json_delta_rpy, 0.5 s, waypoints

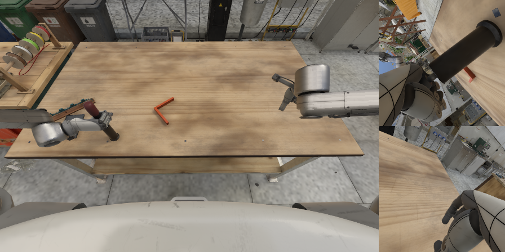R 541 -401 192, 0 0 -100, 71 -70 0, 21, tips 15 25 122, 17 77 123, 7 47 80, -11 44 71. L 551 365 138, 94 -34 -7, 35 93 11, 0, tips 23 -67 113, 22 -45 68, 6 -43 69, -11 -40 63. Base. Head 0 58. Camera 124 1 689, 53 0 -85, 0 -100 0

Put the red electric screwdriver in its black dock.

{"right": {"position": {"x": 0.0, "y": 0.1, "z": 0.0}, "thumb": {"thumb_x": 0.0, "thumb_y": 0.3, "thumb_z": 0.0}, "index": {"index_x": -0.3, "index_y": 0.2, "index_z": -0.2}, "middle": {"middle_x": 0.0, "middle_y": -0.3, "middle_z": -0.6}, "ring": {"ring_x": 0.0, "ring_y": 0.1, "ring_z": 0.2}}, "left": {"position": {"x": -0.1, "y": 0.4, "z": -6.2}, "rotation": {"roll": 0.1, "pitch": 0.3, "yaw": 0.1}, "thumb": {"thumb_x": 1.0, "thumb_y": -3.6, "thumb_z": -2.0}, "index": {"index_x": -0.2, "index_y": -1.1, "index_z": -0.5}, "middle": {"middle_x": 0.0, "middle_y": -2.6, "middle_z": -0.8}, "ring": {"ring_x": -0.8, "ring_y": -3.2, "ring_z": -1.0}}, "base": {"forward": -0.1, "left": -0.2, "turn_left": 0.0}}
